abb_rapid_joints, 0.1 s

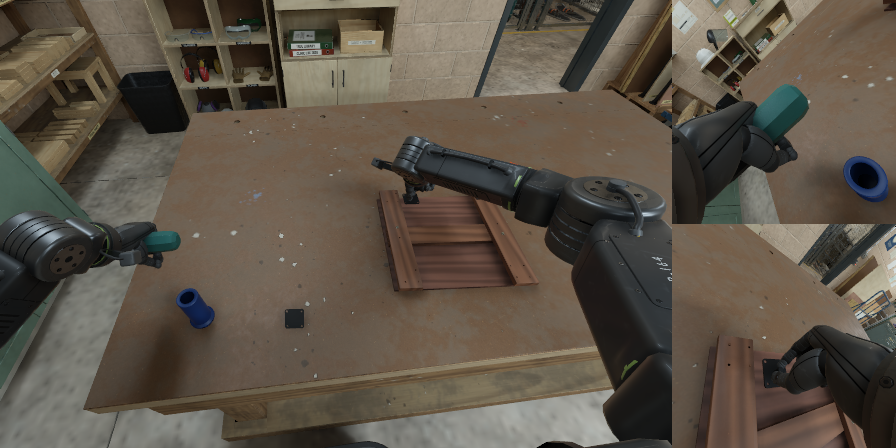R joints 75 34 -92 69 43 -71 88, 659 -266 66, 0 0 -100, 76 -65 0, 0, tips 13 31 103, 14 49 104, 5 37 56, -8 35 50, -18 34 45. L joints 18 57 -19 120 48 -71 32, 490 277 126, 0 -9 -100, -99 12 -1, 0, tips 13 -38 98, 18 -22 94, 5 -35 65, -8 -31 63, -19 -31 61. Torso joints 690. Base. Camera 132 -9 597, 65 -8 -76, -12 -99 0
T_ROB_R: MoveAbsJ [75.0,34.0,-92.1,69.2,43.5,-71.0,88.3], vmax, fine, tool0;
T_ROB_R: g_MoveTo 0.0;
T_ROB_R: Set_thumb [13.3,31.3,103.5];
T_ROB_R: Set_index [13.6,48.6,104.2];
T_ROB_R: Set_middle [5.4,36.9,56.0];
T_ROB_R: Set_ring [-8.0,34.6,49.9];
T_ROB_R: Set_little [-18.1,34.1,45.0];
T_ROB_L: MoveAbsJ [17.5,57.0,-18.8,119.8,47.9,-71.5,31.5], vmax, fine, tool0;
T_ROB_L: g_MoveTo 0.0;
T_ROB_L: Set_thumb [12.8,-37.5,97.6];
T_ROB_L: Set_index [18.1,-21.7,93.9];
T_ROB_L: Set_middle [5.0,-34.9,64.6];
T_ROB_L: Set_ring [-8.2,-31.4,62.6];
T_ROB_L: Set_little [-19.3,-30.8,61.1];
Set_torso [690.0];
Set_base [0.0,0.0,0.0];

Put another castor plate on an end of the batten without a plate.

T_ROB_R: MoveAbsJ [74.9,28.8,-91.8,62.5,43.9,-70.0,87.0], vmax, fine, tool0;
T_ROB_R: Set_thumb [13.7,33.7,102.3];
T_ROB_R: Set_index [14.4,45.7,103.3];
T_ROB_R: Set_middle [5.3,36.9,55.9];
T_ROB_R: Set_ring [-8.0,34.2,50.1];
T_ROB_R: Set_little [-18.0,33.6,45.3];
T_ROB_L: MoveAbsJ [17.8,57.1,-18.8,119.9,47.9,-71.8,31.6], vmax, fine, tool0;
T_ROB_L: Set_thumb [22.5,-51.5,92.6];
T_ROB_L: Set_index [21.7,-3.3,74.9];
T_ROB_L: Set_middle [5.0,-36.0,61.4];
T_ROB_L: Set_ring [-8.7,-33.9,55.0];
T_ROB_L: Set_little [-18.0,-33.2,50.2];
Set_base [0.0,0.2,0.0];
